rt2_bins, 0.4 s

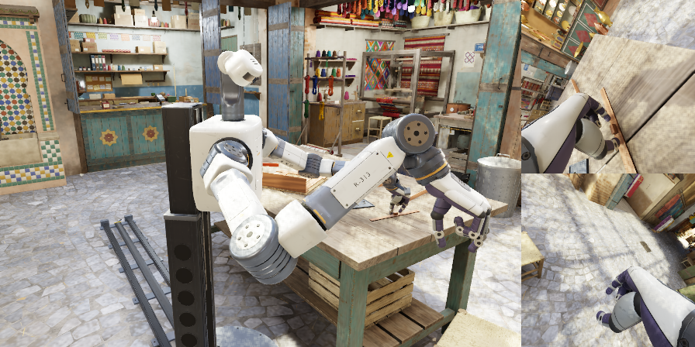R 561 -460 301, 0 0 -100, 97 -26 0, 21, tips 15 22 125, 15 72 125, 7 43 75, -10 40 66, -21 39 59. L 668 390 23, -13 22 -97, -85 -52 0, 21, tips 15 -22 124, 15 -71 126, 6 -43 74, -10 -40 66, -21 -39 60. Base. Camera 283 -1094 609, -13 95 -28, 99 13 -1

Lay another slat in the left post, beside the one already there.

0 128 128 128 128 128 128 200 128 128 128 128 128 128 128 128 128 128 128 128 128 128 128 128 129 124 129 128 125 200 128 128 128 128 128 128 128 128 128 128 128 128 128 128 128 128 128 128
